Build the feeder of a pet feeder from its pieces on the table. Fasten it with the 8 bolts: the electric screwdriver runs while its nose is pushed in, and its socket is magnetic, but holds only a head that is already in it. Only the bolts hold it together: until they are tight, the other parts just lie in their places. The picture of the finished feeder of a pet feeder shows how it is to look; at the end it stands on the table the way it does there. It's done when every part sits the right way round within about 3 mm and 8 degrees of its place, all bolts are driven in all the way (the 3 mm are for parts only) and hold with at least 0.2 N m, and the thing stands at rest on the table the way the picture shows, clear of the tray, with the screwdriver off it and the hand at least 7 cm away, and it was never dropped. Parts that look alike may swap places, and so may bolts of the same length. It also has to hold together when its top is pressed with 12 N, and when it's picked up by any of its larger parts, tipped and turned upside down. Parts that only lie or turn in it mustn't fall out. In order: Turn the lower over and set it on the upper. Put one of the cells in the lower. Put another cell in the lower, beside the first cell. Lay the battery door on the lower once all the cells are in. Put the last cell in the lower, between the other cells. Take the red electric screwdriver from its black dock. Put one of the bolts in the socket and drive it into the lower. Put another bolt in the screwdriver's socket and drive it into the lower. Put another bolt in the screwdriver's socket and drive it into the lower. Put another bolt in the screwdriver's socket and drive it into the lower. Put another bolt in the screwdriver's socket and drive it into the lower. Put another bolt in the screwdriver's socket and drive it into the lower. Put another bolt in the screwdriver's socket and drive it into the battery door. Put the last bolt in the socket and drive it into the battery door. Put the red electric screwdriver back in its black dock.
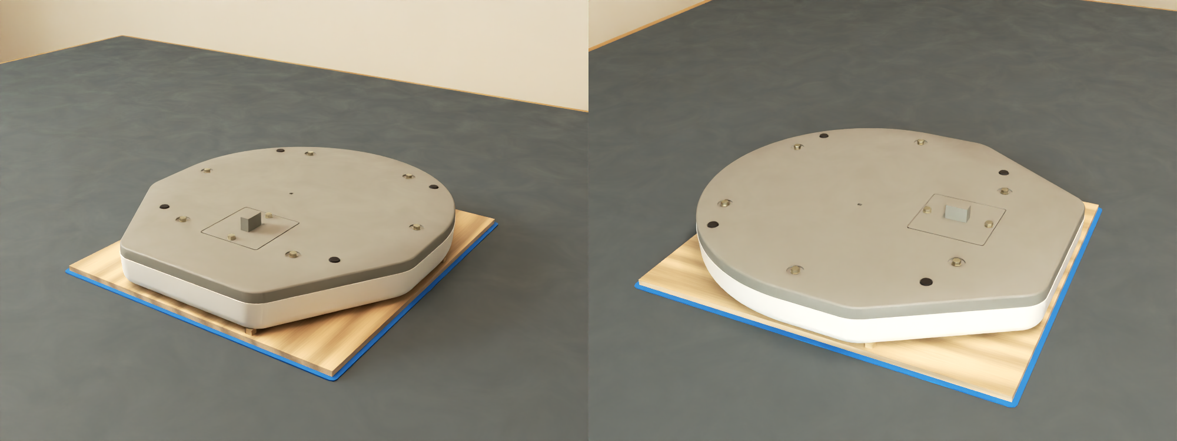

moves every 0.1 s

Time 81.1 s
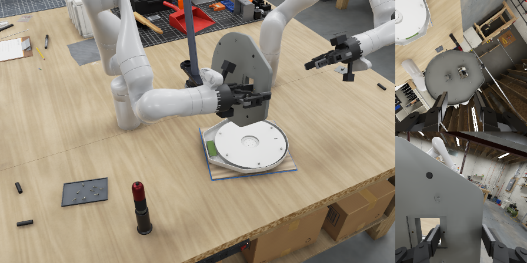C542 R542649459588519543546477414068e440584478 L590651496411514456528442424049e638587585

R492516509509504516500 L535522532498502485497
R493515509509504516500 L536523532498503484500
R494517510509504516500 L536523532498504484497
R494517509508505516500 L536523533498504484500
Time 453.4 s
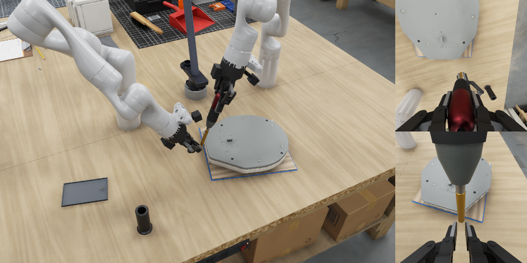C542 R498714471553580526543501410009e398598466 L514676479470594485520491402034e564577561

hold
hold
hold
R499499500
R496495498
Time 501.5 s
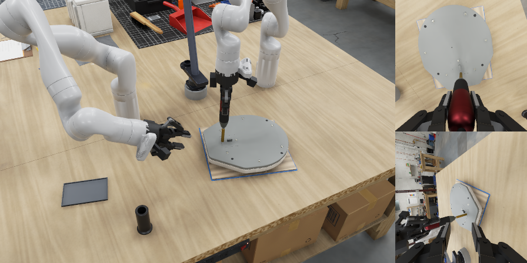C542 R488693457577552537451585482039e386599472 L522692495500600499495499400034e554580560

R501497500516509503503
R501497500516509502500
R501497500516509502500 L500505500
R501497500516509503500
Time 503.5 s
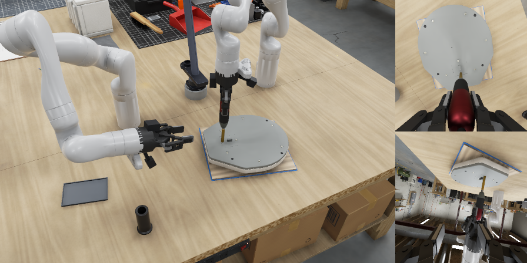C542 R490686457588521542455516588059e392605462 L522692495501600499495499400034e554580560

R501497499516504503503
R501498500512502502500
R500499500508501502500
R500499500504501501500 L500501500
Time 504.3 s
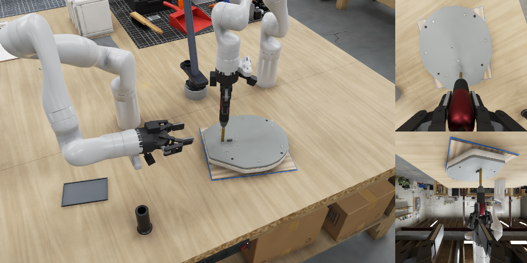C542 R490685457589517542458500591062e393607461 L522689495501600499495499400034e554579561

L500475500
L499480500
L500486499
L500493500
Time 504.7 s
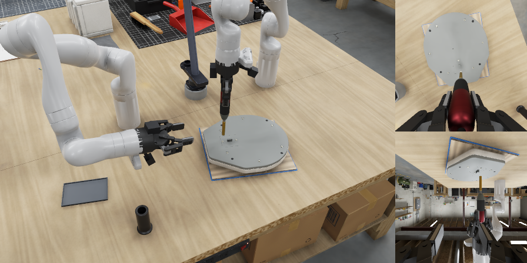C542 R490685457589517542458500591062e393607461 L522682495501600499495499400034e555578563

hold
hold
L500499500
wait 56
R501500501 L500498500
R505499503 L500494500
R512498506 L501488499
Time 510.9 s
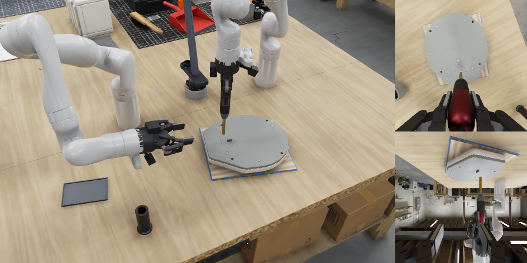C542 R491685457589517542458500591062e393606461 L522681495501600499495499400034e555578563

R523496511 L502479496
R533495515e514495498 L506476489
R541493520 L513484476
R543493521 L520497466
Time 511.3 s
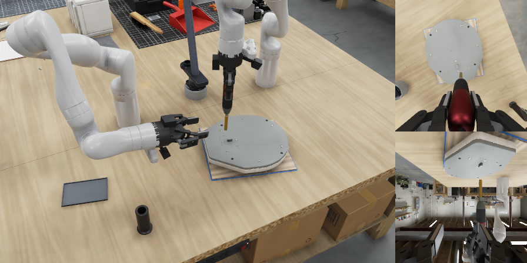C542 R503683463589517542457500590062e399604460 L524673490501600498495499400034e556578562

R542495521 L521505464
R537498518 L517503469
R526500513 L511502478
R515501508 L507501487
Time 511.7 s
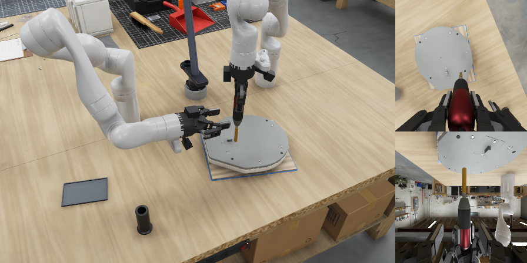C542 R519682471589517542457500590062e408603458 L532675478501600500495500400034e557584552

R506501502 L503500494
hold
R500501500
hold
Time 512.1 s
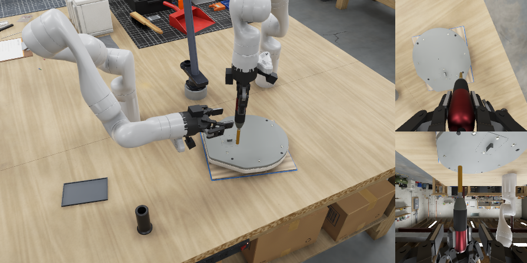C542 R520682471589517542458500591062e409603457 L533675476501600499495499400034e557584551

R500500500
hold
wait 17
R501500501
R505501502
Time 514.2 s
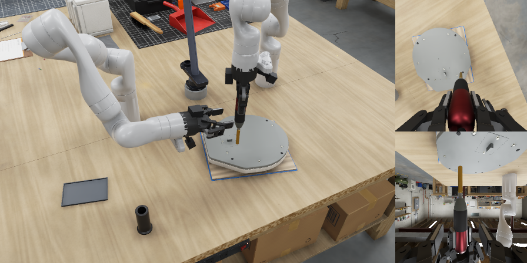C542 R521682471589517542458500591062e409603457 L532675476501600499495499400034e557584551

R511502505500499500500
R517504508
R520505510e510507492
R520505510
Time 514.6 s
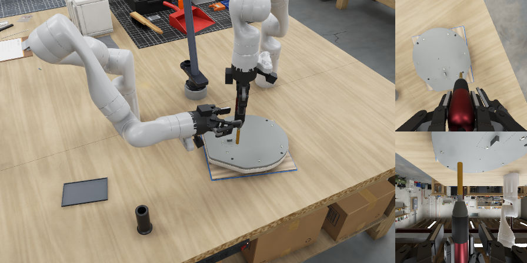C542 R528684475589517543457500590062e413606455 L532675476501600499495499400034e557584551

R518504508
R513503505
R507501503
R503500501
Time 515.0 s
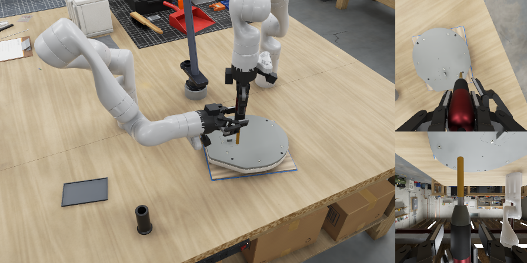C542 R533685477589517542457500590062e416607453 L532675476501600499495499400034e557584551

hold
hold
R500500500500500500460
R500500500500500500460 Le504500499
R500500500500500500460
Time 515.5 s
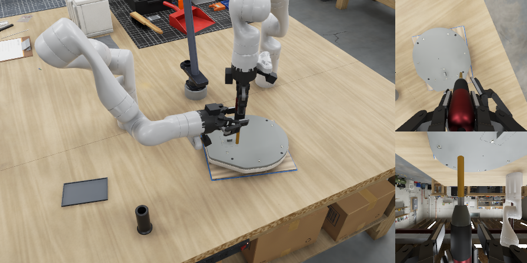C542 R533685477589517542457500590048e416607453 L532675476501600499495499400034e557584551

R500500500500500500461
hold
hold
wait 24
L500500500500500500524
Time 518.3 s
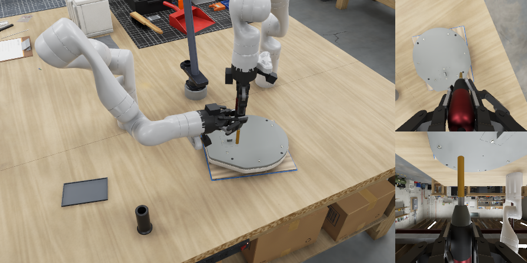C542 R533685477589517542457500590033e416607453 L532675476501600499495499400034e558584550

hold
hold
hold
hold
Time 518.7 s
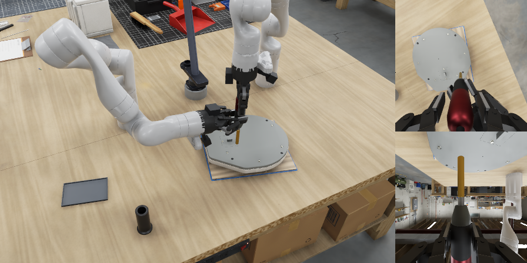C542 R533685477589517542457500590033e416608452 L532675476501600499495499400058e558584550

hold
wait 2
L500500500
L501495500
L501489500
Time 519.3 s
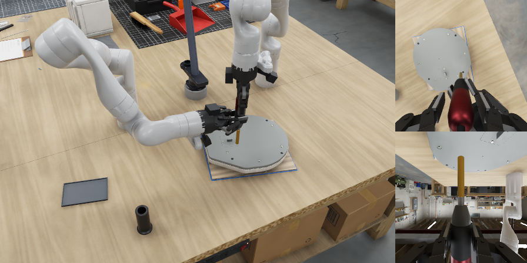C542 R533685477589517542457500590033e416607453 L533674476501600499495499400058e558584550

L501477500
L502467501
L511461506
L522463511
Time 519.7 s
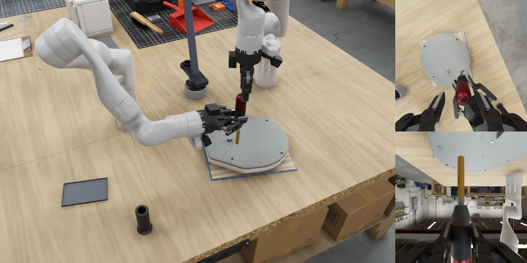C542 R533685477589517542457500590033e416607453 L536660478501600499495499400058e559583553

L534473516
L541486520
R497499497500501500500 L545496522
R493499494500503500500 L544499524
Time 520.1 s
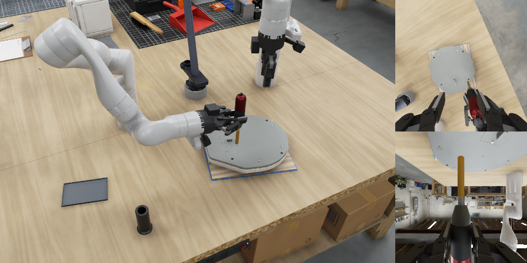C542 R532685476589517541458500591033e416607453 L553655486501600499495499400058e568576562

R485498486500506501500 L544499524
R477498479500509501500 L545501524
R468497470500512501500 L545501524
R462497465500514501500 L545501524
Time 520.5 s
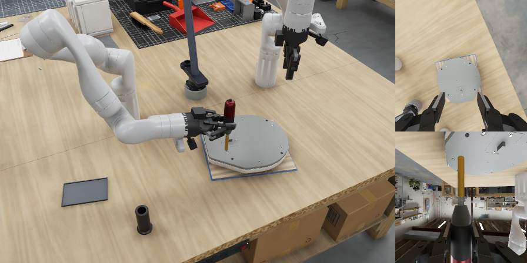C542 R521684466594519528472499596033e407604458 L571655496501600499495499400058e575571574

R459496462499515501500e463490521 L544500524
R460496462500516500500 L544499524
R460496463500516500500 L543499523
R459496463500516500500 L544500523
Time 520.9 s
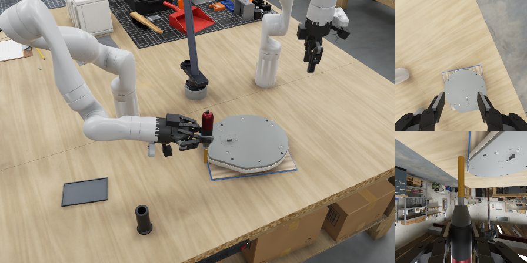C542 R504682451598520505494500600033e393600467 L590655506501600499495499400058e579568583

R459495463500516500500 L545501524
R460495463500516500500 L546500524
R460496464500516500500 L542499522
R460497464500516499500 L537499520
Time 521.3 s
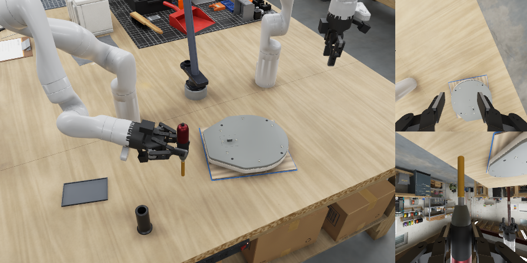C542 R487681435596520483518500598033e385596476 L608655515500600499495499400058e582567589

R460497463499517499500e481500516 L527499515
R460496462499517499500 L518499510
R459496463500516499500 L508500505
R458496464500516499500
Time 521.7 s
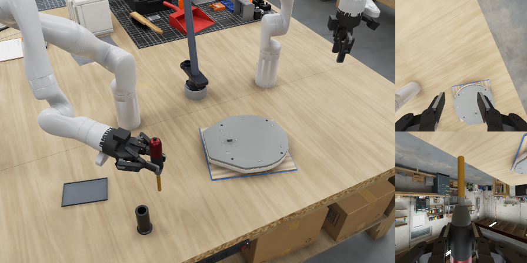C542 R469679420590518460540500592033e379595483 L615655519500600499495499400058e583567591

R463501468499514499500
R471507474499511499500
R483512485500507499500
R492514493500504500500e488513494
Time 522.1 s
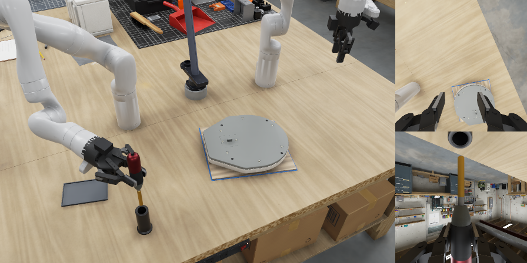C542 R458683411584517448553500585033e374598483 L615655519501600499495499400058e583567591

R499510499
hold
hold
hold
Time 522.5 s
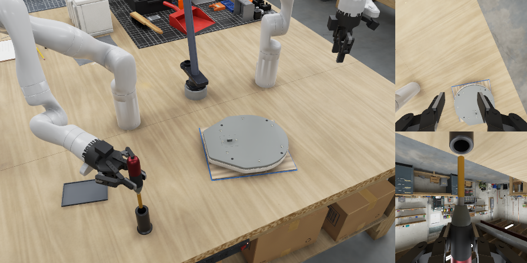C542 R458685411583517448553500585033e372601482 L615655519501600499495499400058e583567591

hold
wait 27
R500501500
R500506500
R500514500
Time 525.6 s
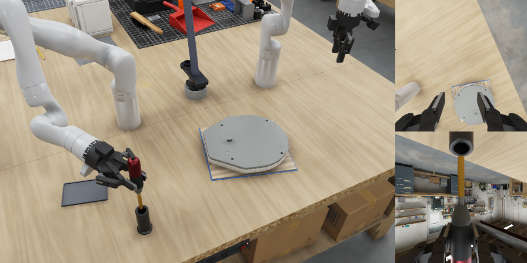C542 R458687411583518448553500585033e372601482 L615655519501600499495499400058e583567591

R500524500
R500531500
R501532501500501499500
R500529501500501500500
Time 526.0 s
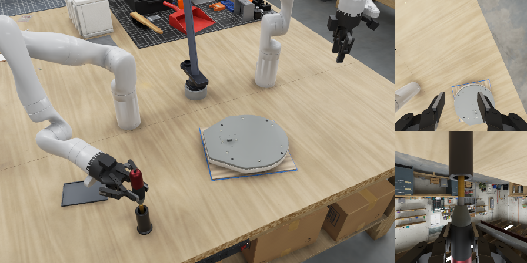C542 R459699411583517447554500584033e367612474 L615655519501600499495499400058e583567591

R500524501
R499520500
R500517500
R500515500
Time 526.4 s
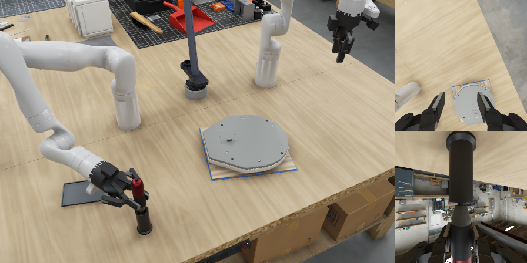C542 R458708411583517447554500584033e364621469 L615655519501600499495499400058e583567591

R501510500
R500506500
R500503499
R500502500
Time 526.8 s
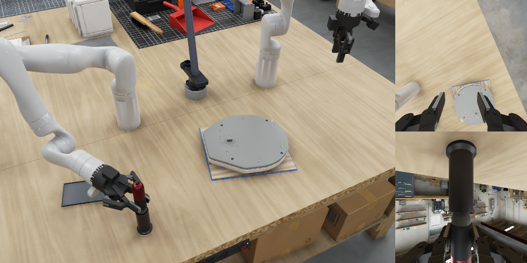C542 R458710411583517447554500584033e364624468 L615655519501600499495499400058e583567591

R500501500
hold
hold
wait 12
R500500500500500500529
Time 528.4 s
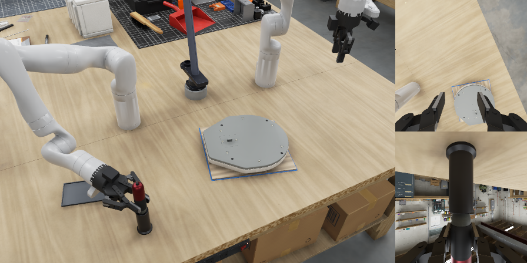C542 R458711411583517447554500584033e364625468 L615655519501600499495499400058e583567591

hold
hold
R500501500
hold
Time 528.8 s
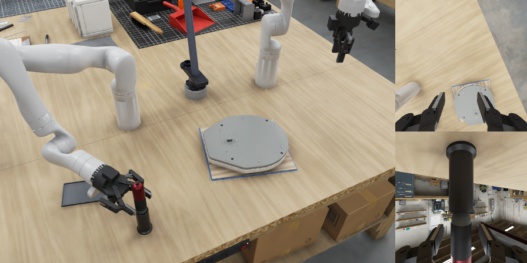C542 R458711411583517447554500584062e364624468 L615655519501600499495499400058e583567591

hold
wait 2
R498500501
R494498504
R487496508
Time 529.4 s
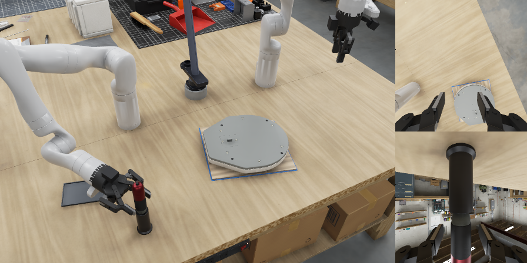C542 R457711411583517447554500584062e363624468 L615655519501600499495499400058e583567591

R478495513
R471495517e483492524
R468494518
R473494517
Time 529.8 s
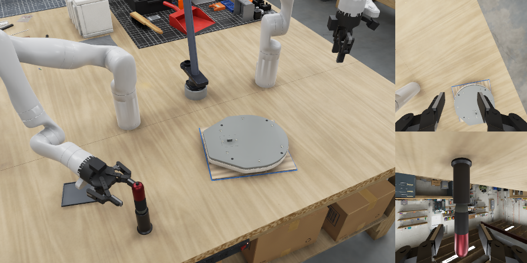C542 R447708418583518447554500584062e358621477 L615655519501600499495499400058e583567591

R480496512
R489497507
hold
R499500500
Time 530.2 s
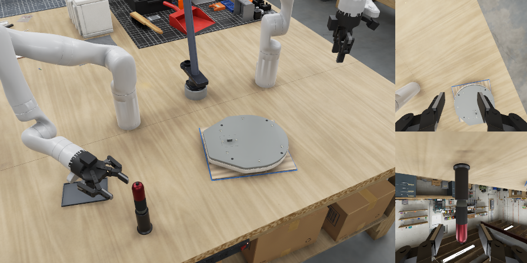C542 R441707422583518447554500584062e356618482 L615655519501600499495499400058e583567591

hold
hold
hold
hold
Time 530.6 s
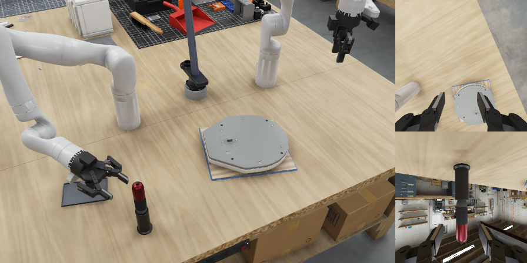C542 R441707421583517447554500584062e356618482 L615655519501600499495499400058e583567591

hold
hold
hold
hold
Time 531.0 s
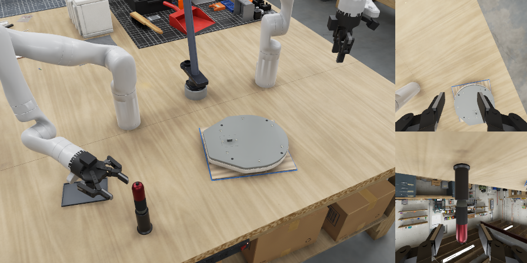C542 R441707421583517447554500584062e356618482 L615655519501600499495499400058e583567591

done
